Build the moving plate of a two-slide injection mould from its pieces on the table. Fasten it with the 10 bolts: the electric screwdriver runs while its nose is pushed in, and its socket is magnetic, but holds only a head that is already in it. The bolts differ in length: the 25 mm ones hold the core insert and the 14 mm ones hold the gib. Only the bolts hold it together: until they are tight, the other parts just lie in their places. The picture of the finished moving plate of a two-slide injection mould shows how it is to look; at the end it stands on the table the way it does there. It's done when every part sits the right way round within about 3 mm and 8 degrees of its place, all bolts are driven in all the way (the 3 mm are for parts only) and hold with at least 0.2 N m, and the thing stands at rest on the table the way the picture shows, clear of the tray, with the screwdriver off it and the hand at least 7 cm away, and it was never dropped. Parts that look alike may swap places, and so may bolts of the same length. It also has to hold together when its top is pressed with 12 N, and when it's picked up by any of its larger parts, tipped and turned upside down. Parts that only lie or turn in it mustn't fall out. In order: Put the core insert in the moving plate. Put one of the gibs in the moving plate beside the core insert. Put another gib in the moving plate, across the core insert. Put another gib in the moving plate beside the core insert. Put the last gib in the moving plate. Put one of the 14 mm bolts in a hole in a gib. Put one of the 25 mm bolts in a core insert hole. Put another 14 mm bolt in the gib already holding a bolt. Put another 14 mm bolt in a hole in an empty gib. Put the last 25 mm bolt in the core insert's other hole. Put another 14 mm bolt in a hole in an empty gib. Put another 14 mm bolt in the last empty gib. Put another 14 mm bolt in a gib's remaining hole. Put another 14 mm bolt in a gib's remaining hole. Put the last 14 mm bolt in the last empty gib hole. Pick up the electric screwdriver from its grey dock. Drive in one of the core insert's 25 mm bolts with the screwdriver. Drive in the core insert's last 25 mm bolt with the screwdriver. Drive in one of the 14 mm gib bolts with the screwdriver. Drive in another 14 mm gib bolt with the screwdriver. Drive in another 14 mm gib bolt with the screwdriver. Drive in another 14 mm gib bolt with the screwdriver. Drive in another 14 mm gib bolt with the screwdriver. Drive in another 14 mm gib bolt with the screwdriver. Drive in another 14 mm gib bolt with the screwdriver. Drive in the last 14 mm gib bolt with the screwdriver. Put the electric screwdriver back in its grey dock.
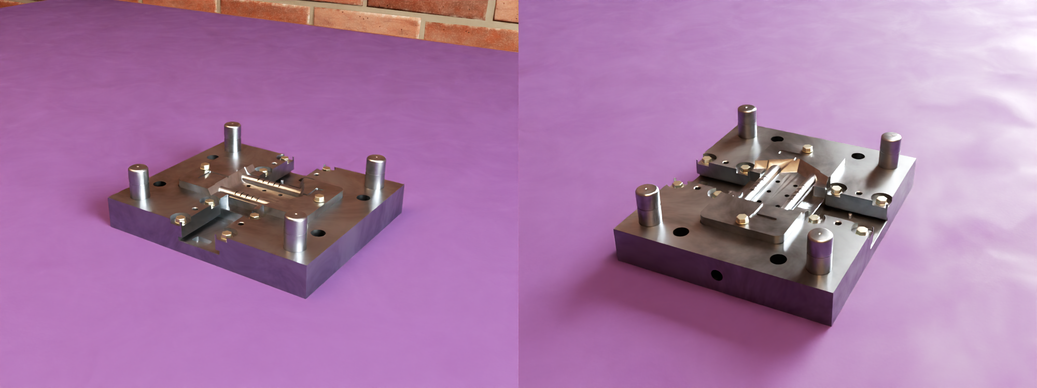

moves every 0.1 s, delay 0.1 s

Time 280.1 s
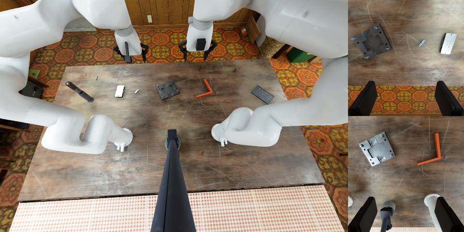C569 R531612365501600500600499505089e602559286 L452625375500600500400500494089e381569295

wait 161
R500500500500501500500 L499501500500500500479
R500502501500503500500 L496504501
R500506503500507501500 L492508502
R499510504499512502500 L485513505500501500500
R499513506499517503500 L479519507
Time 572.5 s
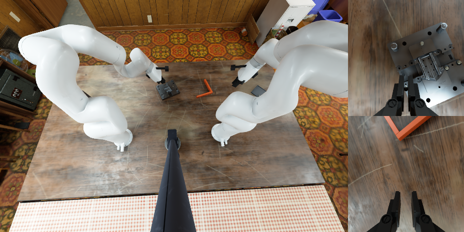C569 R618671370477596486527520594018e588557298 L484684386548588503506500400006e422564314

R550507491496505485500 L500501500
R553507490497506485500
R550508489497505485500
R552507490498505484500 L500500501
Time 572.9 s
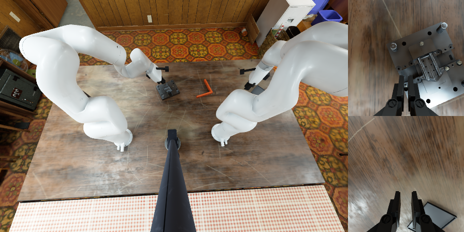C569 R637673367494598483538518591018e591557301 L484684386548588503506500400006e422564314

R551507491498505485500
R554508490498506485500
R552509491499505485500
R550509492499505485500
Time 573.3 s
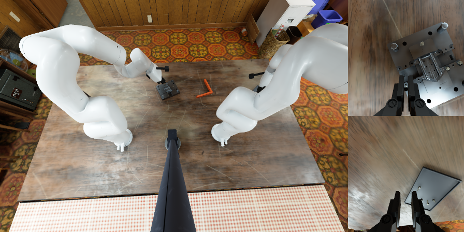C569 R662677362516597479549511586018e597559306 L484684387548588503506500400006e422564315

R548508493500505485500e517506511
R541509494500504488500
R533511495500503490500
R521511498500501493500
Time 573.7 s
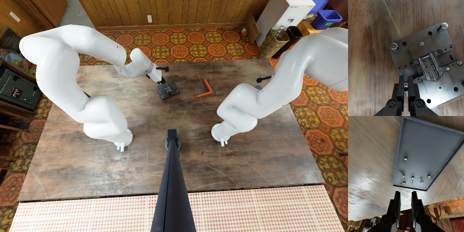C569 R680681359531592477556502583018e604562312 L484684387548588503506500400006e422564315

R513510497500501496500
R507508499
R502507500500500499500
R501505500500500499500
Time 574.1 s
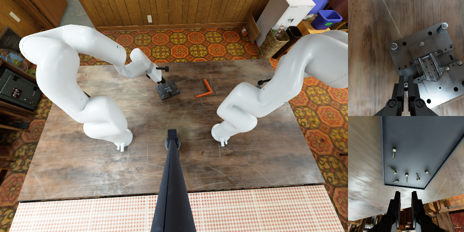C569 R684684358534591477557500582018e606563314 L484684386548588503506500400006e422564315

R499504501
hold
hold
R500500500
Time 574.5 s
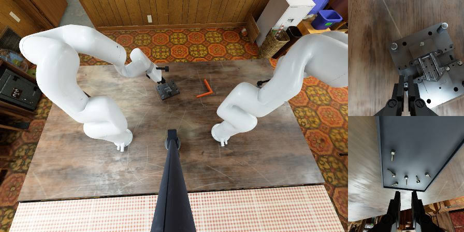C569 R683685358535591477557500582018e607564315 L484684387548588503506500400006e422564315

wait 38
R500500500500500500491
R500501500 L500501500
R500503500 L500503500
R500506500 L500504500
R500507500 L500504500
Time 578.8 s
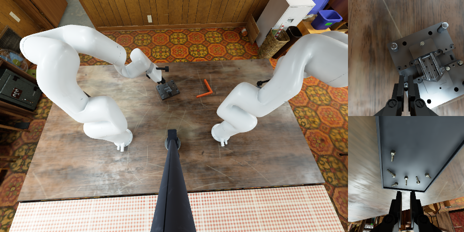C569 R683686358534591477557500582007e607564316 L484685386548588503506500400006e422564316

R500508500 L500503500
R500508500 L500502500
R500507500 L500502501
R500505500
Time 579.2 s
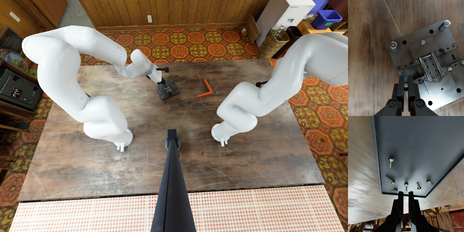C569 R683690358534591477557500582008e609566317 L484686387548588503506500400006e422565316

R500504500 L499501501
R500503500 L499501500
R500502500 L499501498
R500502499 L499501497
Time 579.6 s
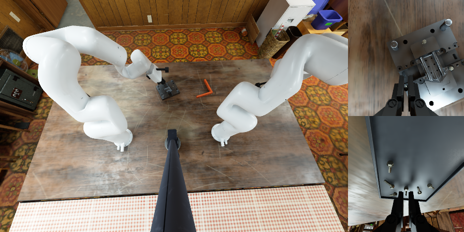C569 R683691358535591477557500582008e609566318 L483686387548588503506500400006e421565317

R500503500 L501502498
R500503500
R500502500 L502502500
hold
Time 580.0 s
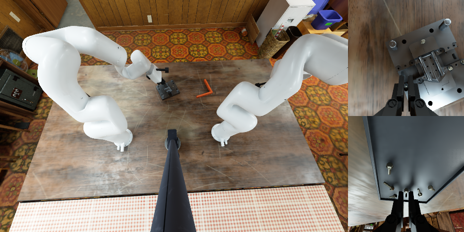C569 R684692358535591477557499582008e609566318 L484687386548588503506500400006e421565317

L501501501
hold
L500500501
L499501501
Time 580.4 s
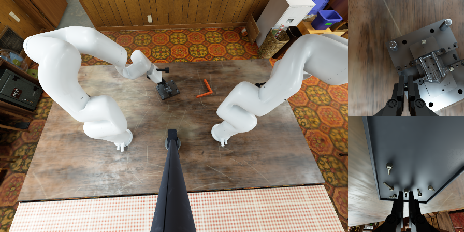C569 R684692358535591477557499582008e610566318 L484687387548588503506500400006e422565317

L499501500
hold
L500501499
hold
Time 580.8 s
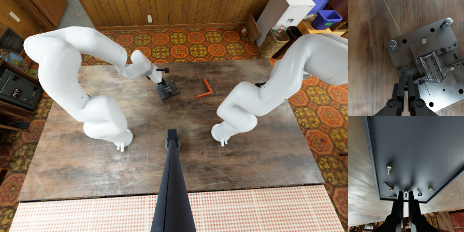C569 R684692358535591477557499582008e610566318 L484687387548588503506500400006e421565317

hold
hold
Re485502516 Le494501502
R500502500500501500495
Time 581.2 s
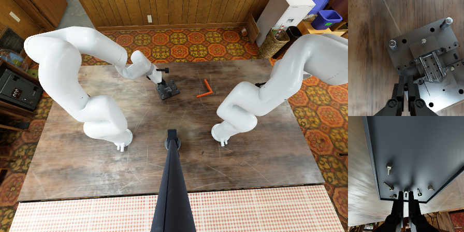C569 R684692358534591477557499582008e607567321 L484687386548588503506500400006e420566318

R499501500
R500501499
L500501500
R500500500500500500494
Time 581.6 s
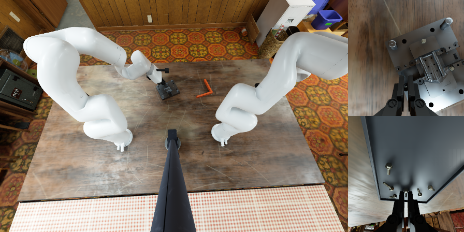C569 R683692358535591477557499582002e606567322 L484687386548588503506500400006e420566318

L501501500
R500501500 L500501500
L500502500
hold
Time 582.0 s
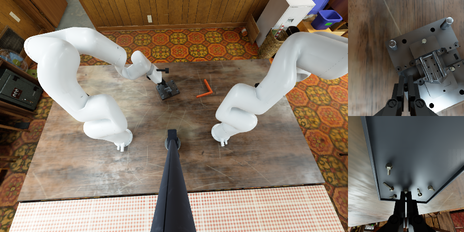C569 R684692358534591477557499582002e606567322 L484688386548588503506500400006e420566318

hold
hold
R500500500
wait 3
Re493501507 Le495502503
hold
hold
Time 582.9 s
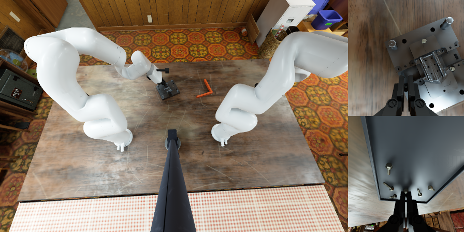C569 R683692358534591477557499582002e604567324 L484688386548588503506500400006e419566319

hold
hold
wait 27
R500499500 L500501500500500500514
R500496500 L500501500500500500506
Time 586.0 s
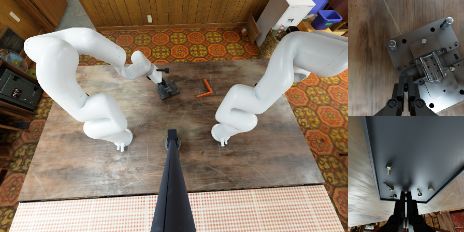C569 R684692358535591477557499582002e604567324 L484688386548588503506500400006e419566319

R499490500
R498485501500499501500
R493482502500499502500
R485481503500499504500
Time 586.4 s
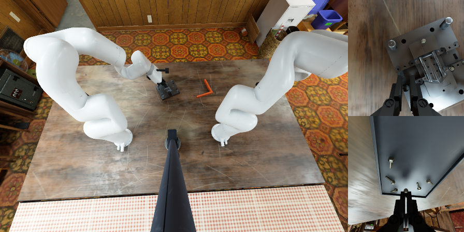C569 R683687359534591477557499582002e602564320 L484688386548588502506500400012e419566319

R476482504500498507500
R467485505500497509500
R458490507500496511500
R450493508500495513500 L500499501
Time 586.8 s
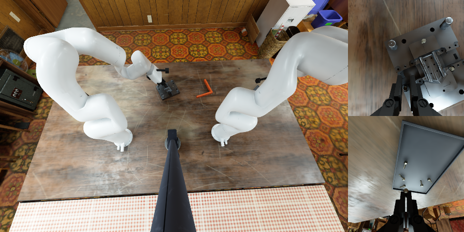C569 R671680360525594479553505585002e597560311 L484688386548588502506500400012e419566319

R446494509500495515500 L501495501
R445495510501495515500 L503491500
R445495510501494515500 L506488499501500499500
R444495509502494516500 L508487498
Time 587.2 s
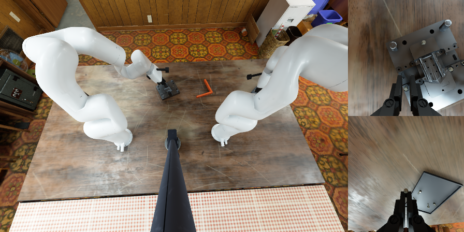C569 R649677364507598481545514588002e593558304 L485685386548588503506500400012e419565317

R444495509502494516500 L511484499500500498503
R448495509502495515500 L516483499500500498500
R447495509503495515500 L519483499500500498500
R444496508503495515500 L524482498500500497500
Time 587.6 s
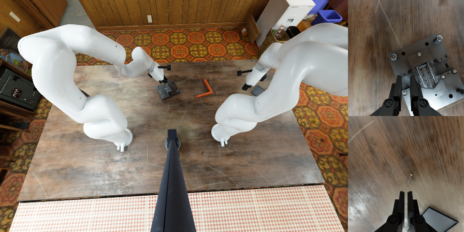C569 R626675368488598484533519592004e590557299 L490679386550586503506500400015e421563313

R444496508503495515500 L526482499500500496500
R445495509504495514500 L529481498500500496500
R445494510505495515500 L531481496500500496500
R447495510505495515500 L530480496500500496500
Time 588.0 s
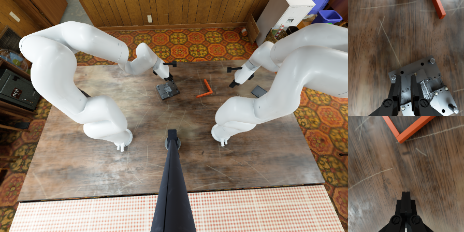C569 R602673371469594487521520596000e588557296 L502671385555583503506500400015e423563311

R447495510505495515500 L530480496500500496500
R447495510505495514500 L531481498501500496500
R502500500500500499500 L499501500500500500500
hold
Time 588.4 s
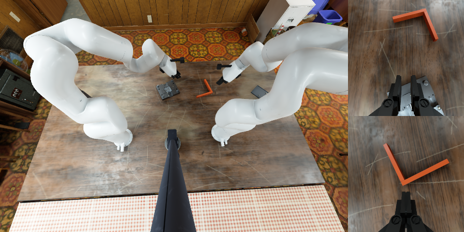C569 R581671375453588490510517598000e587557296 L514663384559580504506500400015e425562311

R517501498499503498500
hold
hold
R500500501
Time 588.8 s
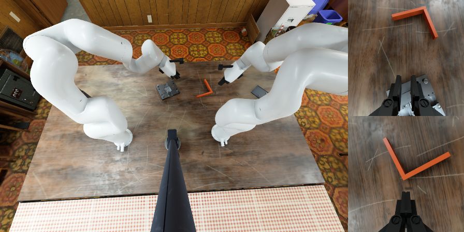C569 R588672374458590489514518597000e587557296 L510666384558581503506500400015e424562311

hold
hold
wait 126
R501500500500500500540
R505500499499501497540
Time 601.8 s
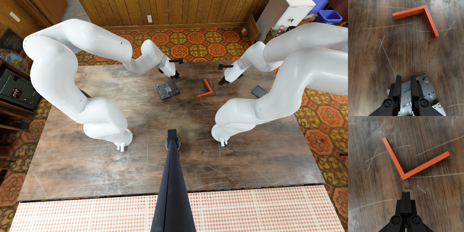C569 R588672374458590489514518597000e587557296 L510666384558581503506500400015e424562311

R511500498497503494540
R518502496495506490540
R526504494493509485500
R535504491492512480500
